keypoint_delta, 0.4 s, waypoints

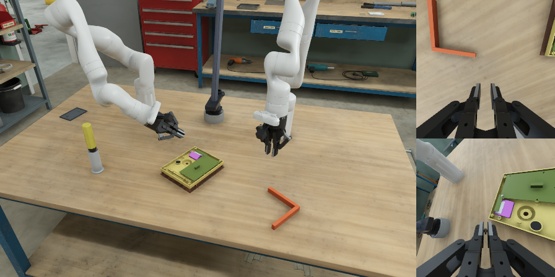R -125 695 1085, 76 63 17, -26 54 -80, 6. L 218 662 925, 0 100 -2, -75 1 66, 18. Camera 812, -1 55 83, 100 1 0

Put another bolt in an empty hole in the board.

R566523447513479500528463503 L500500500500500500500500500
